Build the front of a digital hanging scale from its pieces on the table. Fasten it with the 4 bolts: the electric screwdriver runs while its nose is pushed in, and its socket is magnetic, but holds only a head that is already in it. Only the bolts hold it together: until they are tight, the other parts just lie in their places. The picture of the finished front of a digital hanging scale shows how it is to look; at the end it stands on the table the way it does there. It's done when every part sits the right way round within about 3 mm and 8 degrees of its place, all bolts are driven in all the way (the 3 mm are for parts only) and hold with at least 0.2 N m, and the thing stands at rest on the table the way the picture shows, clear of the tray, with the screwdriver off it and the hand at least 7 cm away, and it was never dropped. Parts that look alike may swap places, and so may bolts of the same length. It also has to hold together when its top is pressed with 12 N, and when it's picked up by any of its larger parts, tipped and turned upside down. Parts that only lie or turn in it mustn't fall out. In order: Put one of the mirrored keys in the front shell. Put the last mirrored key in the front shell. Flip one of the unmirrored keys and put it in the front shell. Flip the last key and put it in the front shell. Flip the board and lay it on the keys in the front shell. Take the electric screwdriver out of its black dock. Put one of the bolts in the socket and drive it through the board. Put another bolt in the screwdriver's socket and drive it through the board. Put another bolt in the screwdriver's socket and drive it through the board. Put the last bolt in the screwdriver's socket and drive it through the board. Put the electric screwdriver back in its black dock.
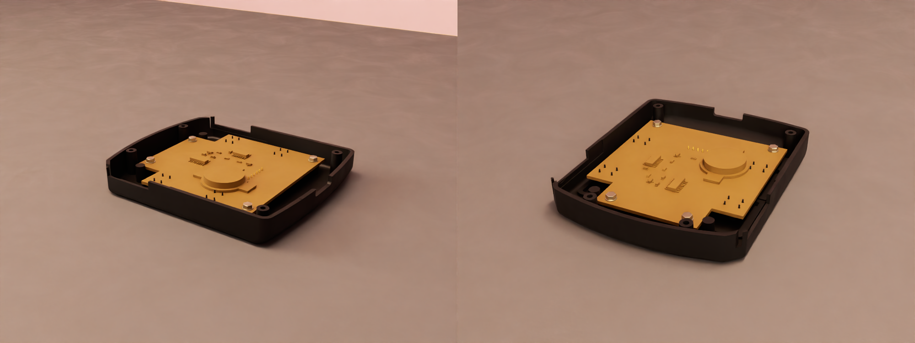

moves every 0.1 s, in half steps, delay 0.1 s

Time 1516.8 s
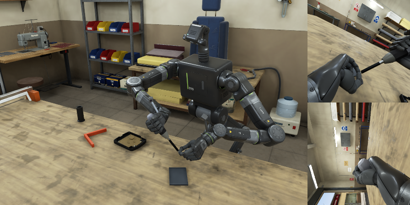C522 R503620496535448422422530445000t535564603i520537569m505536569r491531565l479530563e470621610 L525664499410542509514509599000t518461606i519448607m507455563r490457556l478458551e646664533

hold
hold
hold
Rm500508491
hold
hold
hold
hold
hold
Rm501508490
hold
hold
hold
hold
Rm500508491
hold
hold
hold
Rm499508490
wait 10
Rm500508491
hold
L498498504504506498500
L498498502510514497500
L498496500514520495500
L498498500518524495500
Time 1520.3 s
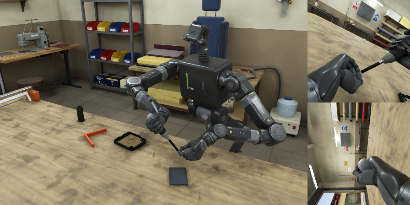C522 R503620496535448422422530445000t535564603i520537569m505536569r491531565l479530563e470621610 L525664499410542514518506598000t518461606i519448607m507455563r490457556l478458551e647661530

R502496504 L498496500518524495500
L498496500520526493500
R502494504 L500496502520528493500
L500496502520528493500
L502496502520528493500
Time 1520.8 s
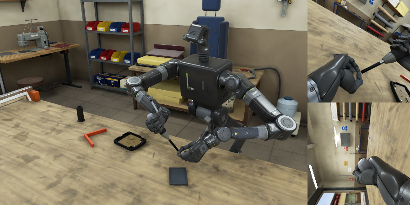C522 R503620496535448422422530445000t535564603i520537569m505536569r491531565l479530563e470621610 L525664499418542538538490592000t518461606i519449607m507455563r490457556l478458551e650642517

L502496498518524493500
R500498504 L502498498518522493500
L500498500520524493500
L496498502522528494500
R500494502 L496496502524532494500
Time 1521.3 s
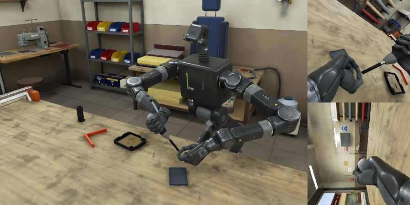C522 R503620496534447422422531445000t535564603i520537569m505536569r491531565l479530563e470621610 L525665499428539558552475581000t519461606i519449607m507455563r490457556l478458551e647629510

R500494500 L498496502524532494500
L498494504522532494500
R500496500 L498496504522530494500
Rm501508490 L498496504520528493500
L498496504520526493500
